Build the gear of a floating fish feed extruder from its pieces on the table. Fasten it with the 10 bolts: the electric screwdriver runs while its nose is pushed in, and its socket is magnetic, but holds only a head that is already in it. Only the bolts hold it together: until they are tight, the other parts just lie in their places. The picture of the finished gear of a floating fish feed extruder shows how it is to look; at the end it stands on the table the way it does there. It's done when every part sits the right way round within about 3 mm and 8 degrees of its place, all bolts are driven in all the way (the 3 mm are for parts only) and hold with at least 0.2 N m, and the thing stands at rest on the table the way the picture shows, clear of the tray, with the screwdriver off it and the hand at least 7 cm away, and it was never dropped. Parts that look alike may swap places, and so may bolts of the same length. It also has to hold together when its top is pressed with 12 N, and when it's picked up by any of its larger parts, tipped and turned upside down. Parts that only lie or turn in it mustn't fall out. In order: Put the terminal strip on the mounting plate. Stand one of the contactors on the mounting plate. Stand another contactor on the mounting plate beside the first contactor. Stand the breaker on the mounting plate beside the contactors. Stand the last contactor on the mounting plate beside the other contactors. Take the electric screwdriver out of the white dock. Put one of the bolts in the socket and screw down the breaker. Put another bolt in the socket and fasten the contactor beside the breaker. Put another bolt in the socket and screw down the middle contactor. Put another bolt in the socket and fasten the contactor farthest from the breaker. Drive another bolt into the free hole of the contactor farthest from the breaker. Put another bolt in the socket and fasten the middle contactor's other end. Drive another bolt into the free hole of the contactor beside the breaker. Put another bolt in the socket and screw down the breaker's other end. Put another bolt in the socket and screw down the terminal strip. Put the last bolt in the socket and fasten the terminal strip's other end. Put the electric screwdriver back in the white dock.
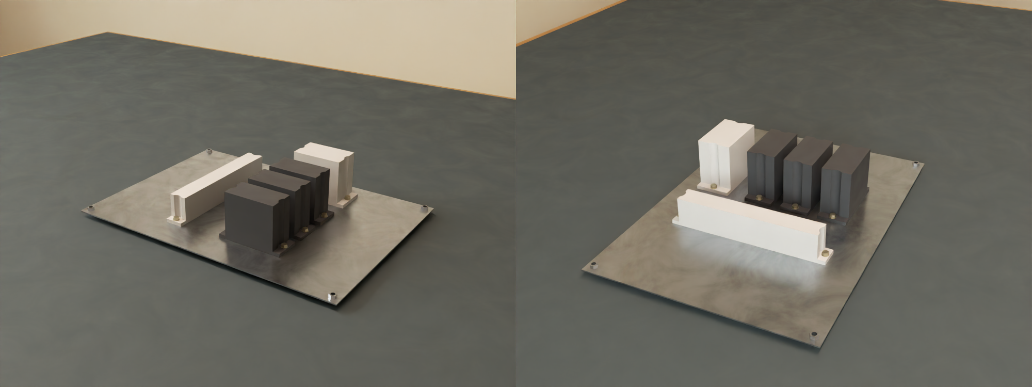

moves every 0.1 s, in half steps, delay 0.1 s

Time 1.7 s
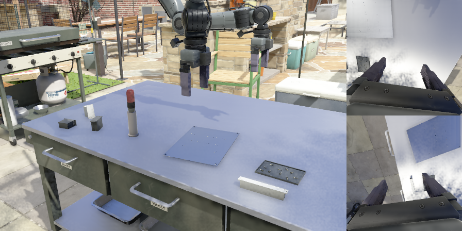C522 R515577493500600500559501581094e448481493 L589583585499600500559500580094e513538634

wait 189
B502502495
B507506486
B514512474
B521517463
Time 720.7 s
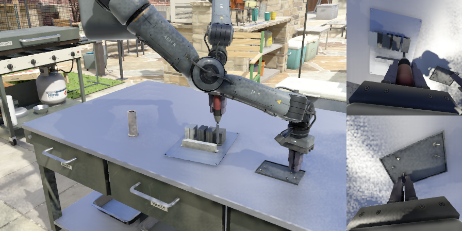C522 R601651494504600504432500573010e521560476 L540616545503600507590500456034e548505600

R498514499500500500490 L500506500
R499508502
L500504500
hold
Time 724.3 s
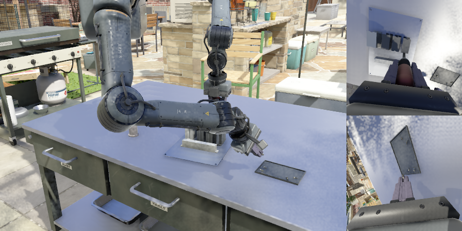C522 R567635496556570544456570445001e462567428 L540617545503600508590501456034e547505599

R460492502482464452500
R460492502480466451500
R458492501478468451500
R456492501478470449500
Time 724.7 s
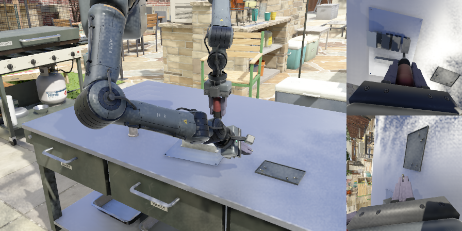C522 R558633496566555552500569427001e454561423 L540617545503600508590500456034e547505599

R456490503478474449500
R456492501474476448500
R454494500474478448500
R456494501474482448500
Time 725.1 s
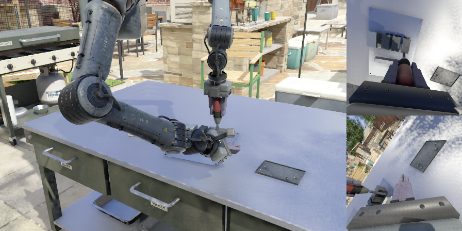C522 R548631497573537557539546420001e447559421 L540617545503600508590500456034e547505599

R458492501473484445500
R458490501471486445500
R458490501471490445500
R471492509474492450500
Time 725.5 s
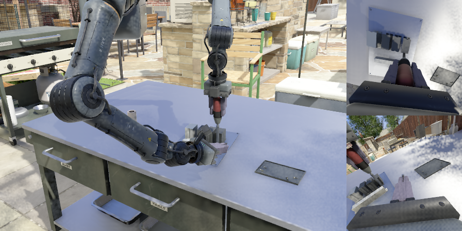C522 R538629497578518560560507420001e443559423 L540617545503600508590501457034e547505599

R492494521478494457500
R510496523487498472500
R519500522495500488500
R515502514
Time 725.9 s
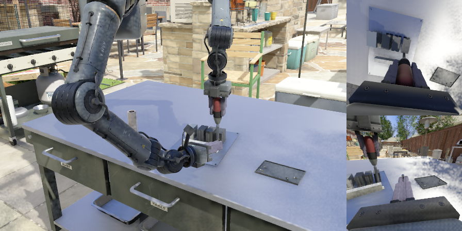C522 R537628501579505561561480423001e445564427 L540617545503600507590500457034e547505599

hold
hold
hold
hold
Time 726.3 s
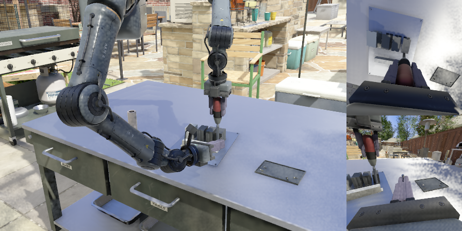C522 R539628502579505561561479423001e445564428 L540617545503600508590500457034e547505599

hold
hold
hold
hold
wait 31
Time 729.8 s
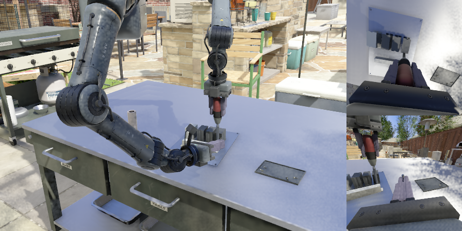C522 R539628502579505561561480423001e445564428 L540617545503600508590500456034e547505599

hold
hold
hold
hold
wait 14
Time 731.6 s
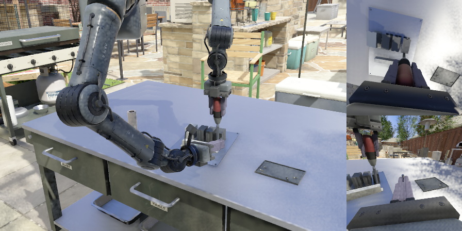C522 R539628502579505561561480423001e445564428 L540617545503600508590500456034e547505599

hold
hold
hold
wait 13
L499496498
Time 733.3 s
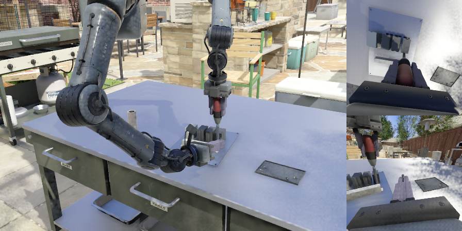C522 R539628502579505561561480423001e445564428 L540617545503600508590500456034e547505599

L499482498
L499470496
L501458498
L501446498
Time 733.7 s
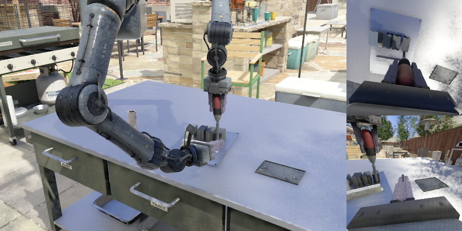C522 R539628502579505561561480423001e445564428 L540611544503600507590500456034e548502600

L500432494500502500500
L495428478496516501500e497448503
Re495500503 L492430461489536501500
L489440449483548502500
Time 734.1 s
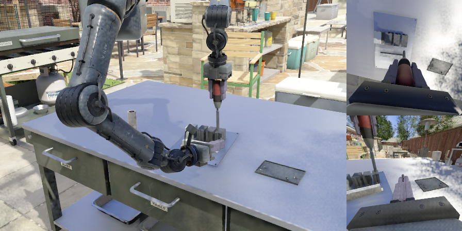C522 R539628502579505561561479423001e445564428 L539596540503600503583499444034e547491601

L491450446480554499500
L494456443480558497500
L495454441481558495500
L494464443479556492500
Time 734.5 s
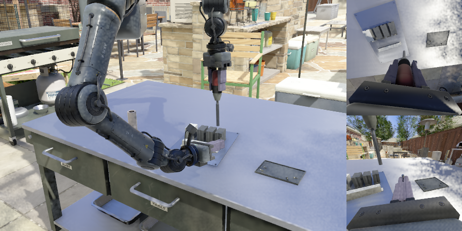C522 R539628502579505561561480423001e445564428 L537586527503599486552487415034e546485603

L493478447480550491500
L496496460487534493500
L498514477495516497500e500506485
L499516489
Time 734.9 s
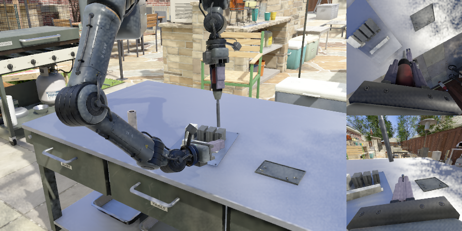C522 R539628502579505561561480423001e445564428 L536585518503597476526476407034e546485601

L499506498
hold
hold
hold
hold
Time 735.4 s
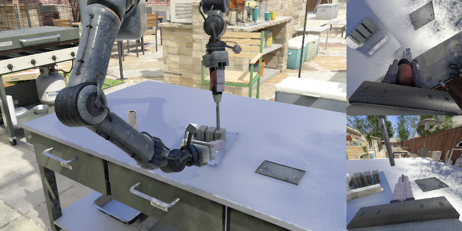C522 R539628502579505561561480423001e445564428 L536586518503597476526476407034e546486601

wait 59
L502500494
L506504485
L508506477
L507508475
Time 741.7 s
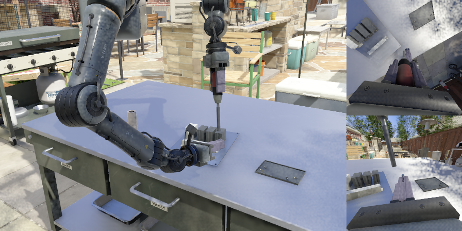C522 R539628502579505561561480423001e445564428 L537587516502597476526476407034e546487598

L506510479
L503514488
L502512494
L499506496
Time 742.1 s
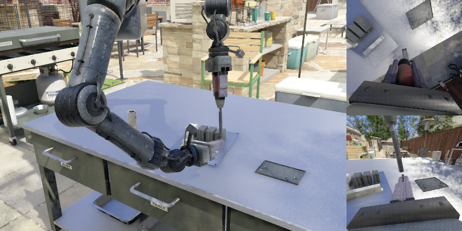C522 R539628502579505561561480423001e445564428 L537590512502597476526476407034e546489595

L499502496
L497504495
R500500500497500505500
R498498499491502512500
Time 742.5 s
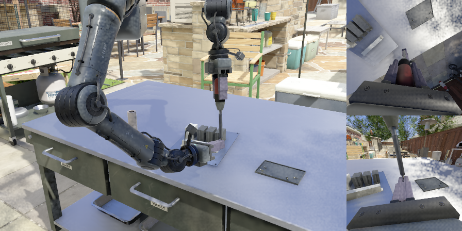C522 R539628502579506561561480423001e445564427 L537591511503597476526476407034e546490594

R497498497485504517500 L501498498
R497498497482506522500
R497498497481508524500
R497498497481508524500 L500500500
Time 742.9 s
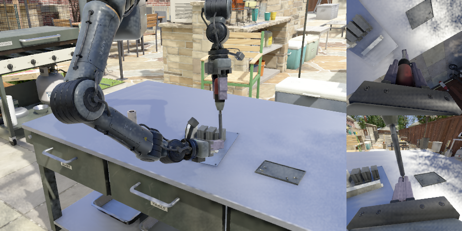C522 R538628501579525556561479424001e444558421 L537591511503597476526476407034e546490593

R497498497487504517500 L499502502498476506500
R499498498494502509500 L499502502497434518500e505524512
R500498500 L500502500498404524500
R502498501501500498500 L500500500499396529500
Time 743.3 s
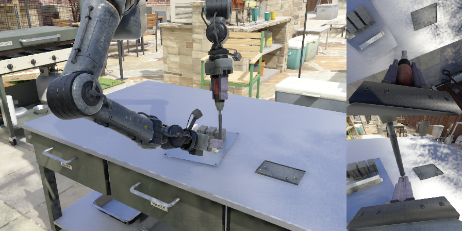C522 R537628501577539551561480423001e445555420 L537591511502597475558479421034e547495595

R500500500 L500500500499396529500e501538511
Re497506497 L500498500499396529500
L500500500499396529500e500536508
L498502499497396528500
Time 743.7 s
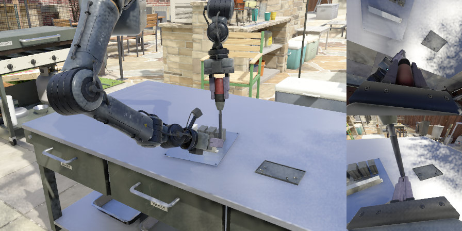C522 R537628501577538551561479423001e444556420 L537591511501597476599496489034e547504598

L500498500499428518500
L502502499499486504500
L501502498499516496500
hold
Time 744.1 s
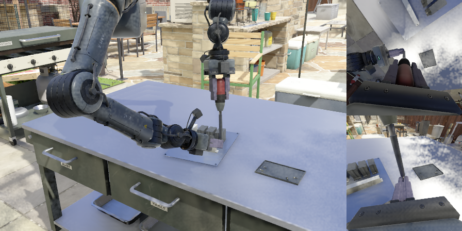C522 R537628501577538551561479423001e444555420 L537591511500597476597506525034e547506599

hold
L500500500
hold
hold
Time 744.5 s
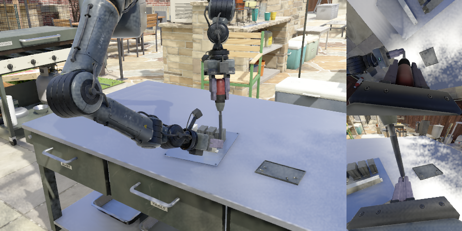C522 R537628501577538551561479423001e444555420 L537591511501597476597505522034e547506599

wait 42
R500500500500500500514
R500500500500500500508
hold
hold
L502500501
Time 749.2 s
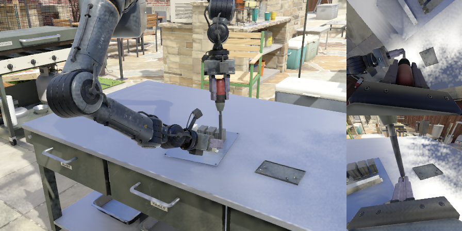C522 R537628501577538551561479423009e444555420 L537591511501597476597505522034e547506598

hold
hold
hold
L501498498
R500500500
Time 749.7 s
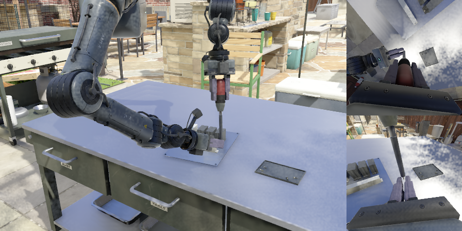C522 R537628501577538551561479423009e444555420 L537591511501597475597505522034e547507599

L500496500
L499486504
R498498499 L499474510502502501500
R489494493 L496472524505510497500
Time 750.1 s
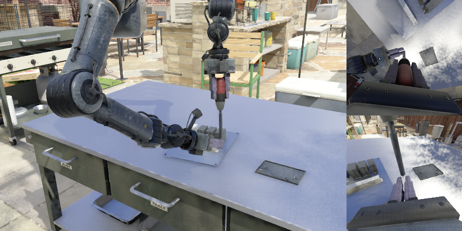C522 R537628501577538551561479423009e444555420 L537589512500597476597505522034e547505599

R483490485503500505500 L492480537510518494500
R491496487511504520500 L488502555519530492500
R508504492519506536500 L485520566525542490500e501462490
R525508500525510546500 L483524574527548491500e498448483
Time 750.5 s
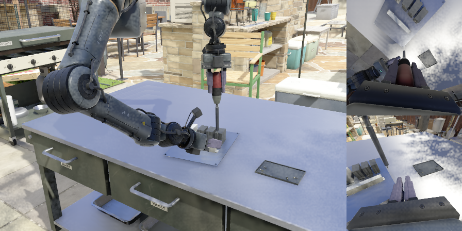C522 R535627499572545552561495421009e445551417 L534589523502599489600498499034e548498600

R534512505524514550500 L484524576529548493500
R535516509522514551500 L478528575528548497500e495474478
R535514507521516553500 L478532567527544499500e494468467
R538514506519518553500 L485542548521530499500e495490464
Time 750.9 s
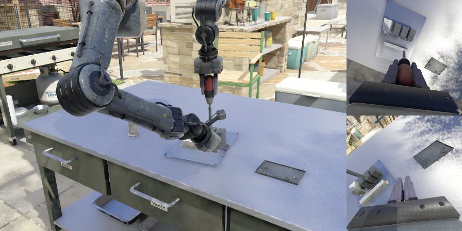C522 R543630500557561554546531417009e454553416 L530596540505599509593498463034e547491594

R540512504517520552500 L493550527513514499500
R538512504515524554500 L498552514509506498500
R536512503511524553500 L502548507
R534512505509526552500 L503538505
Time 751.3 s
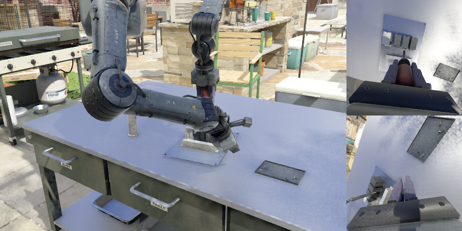C522 R552633501540574554514553416009e467557421 L529607544507599516590501456034e546497589

R535514507507528553500 L503528505e501530504
R535514507505528553500 L501514502
R534514505501528552500
R534512505499530551500
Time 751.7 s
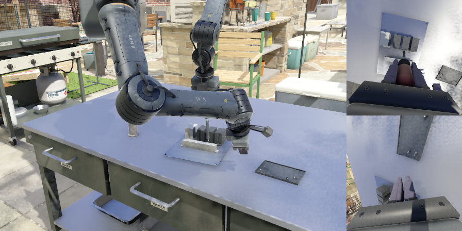C522 R560636502519584550473554420009e484563431 L529611545507599515590500456034e546501590

R534512505497532549500
R534512505494532548500
R534510505489532549500
R534508505487532548500e604462559
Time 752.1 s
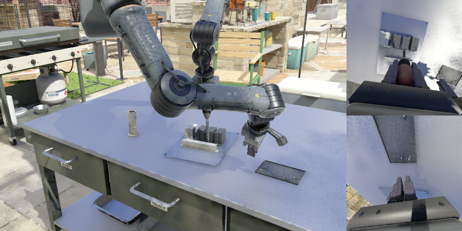C522 R568638503498590545437533430009e504562444 L529611544507599515590500456034e546501590

R534510503486532544500e607444557
R531516500484530537500e594444566
R526522503486524531500
R516526502491516520500e559462575
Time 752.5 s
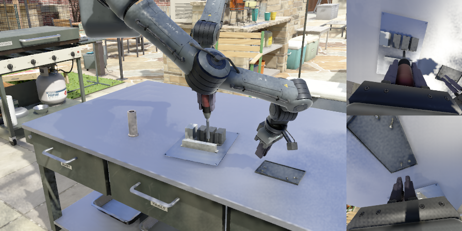C522 R575642504480590538417505444009e525550460 L529611544507599515590500456034e546501590

R506528502494508509500
R502524494
hold
R502502501500500500500
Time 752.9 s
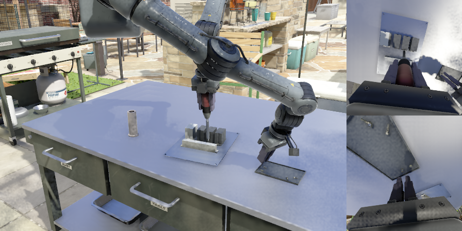C522 R575646504477591536415500447009e529547468 L529611545507599515590500456034e546501590

hold
R500500500
hold
hold
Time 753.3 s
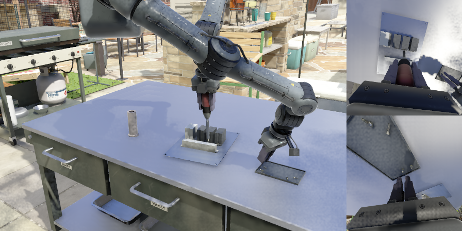C522 R575646504477590536415500447009e529547468 L529611545507599515590500456034e546501590

hold
hold
hold
hold
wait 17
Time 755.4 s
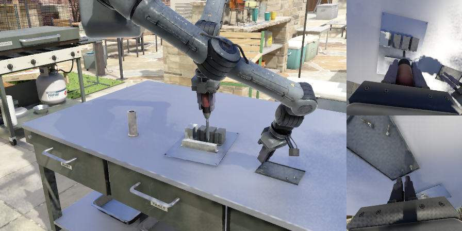C522 R575646504477590536415500447009e529547468 L529611545507599515590500456034e546501590

hold
hold
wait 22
L501502502
L503506505502500501500
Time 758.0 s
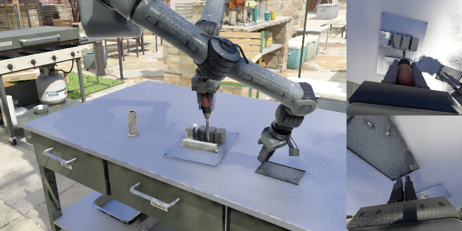C522 R575646504477590536415500447009e529547468 L529612545507599515590500456034e546501590

L502508507
L500506506
L500504506
L499504504
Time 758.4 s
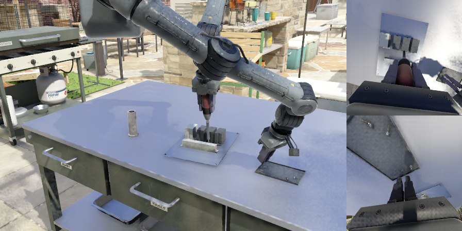C522 R575646504477590536415500447009e529547468 L530613546507598516590501456034e546502591

L500502500
L501502498
L499502498
hold
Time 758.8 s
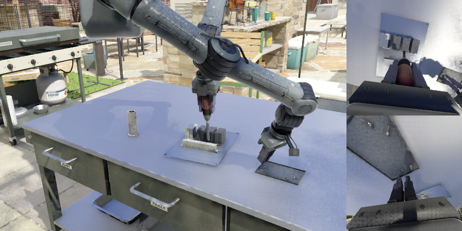C522 R575646504477590536415500447009e529547468 L530614546507598516590501456034e546503590

L499498498
hold
hold
L501498502
L503498505
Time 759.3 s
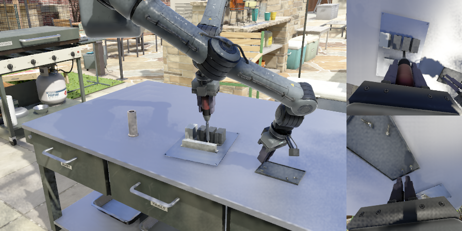C522 R575646504477590536415500447009e529547468 L529614546507598516590501456034e546503590

hold
L502498501
L501498496
L500498494
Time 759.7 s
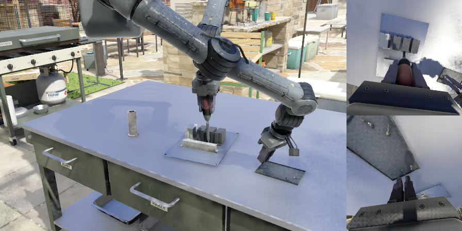C522 R575646504477590536415500447009e529547468 L530614546507598516590501456034e546503590

L497500495
L500500500496500501500
L504498509493500502500
L508500517491500504500
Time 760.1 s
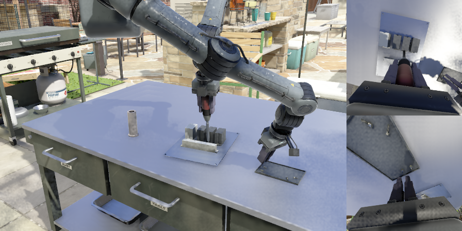C522 R575646504477590536415500447009e529547468 L530614546506599514590501456034e547503593

L508500517490500506500
L505500512493500504500
hold
hold
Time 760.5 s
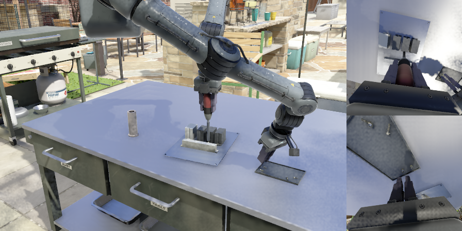C522 R576646504477590536415500447009e529547468 L531614549503600508590501456034e548502601

hold
hold
hold
hold
L499500502
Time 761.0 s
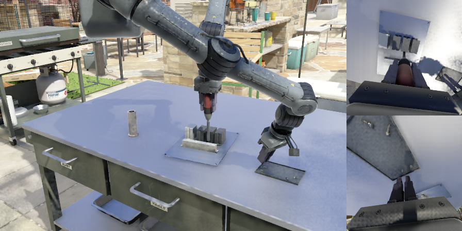C522 R575646504477590536415500447009e529547468 L531614548503600508590501456034e548502600

L499498502
L501494498502500499500
L498492493505500497500
L495492486507500496500
L491492485509500496500
